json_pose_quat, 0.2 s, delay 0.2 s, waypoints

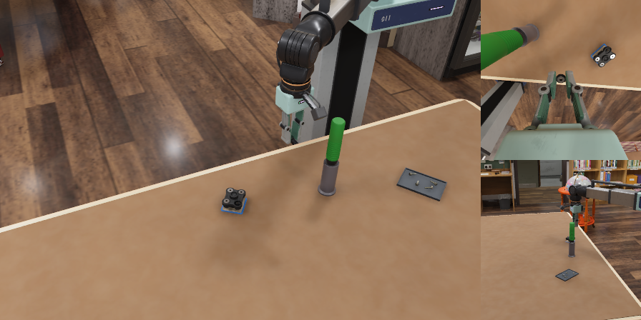R 503 -591 185, 0 1 -100, 13 -99 -1, 17. Base. Camera 1270 -1056 879, -69 30 -66, 40 92 0
{"arm": {"position": [0.503, -0.591, 0.185], "rotation": [0.003, -0.998, -0.067, 0.001], "gripper": 0.017}, "base": [0.000, 0.000, 0.000]}

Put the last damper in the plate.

{"arm": {"position": [0.514, -0.657, 0.183], "rotation": [0.002, -0.998, -0.067, -0.001], "gripper": 0.012}}
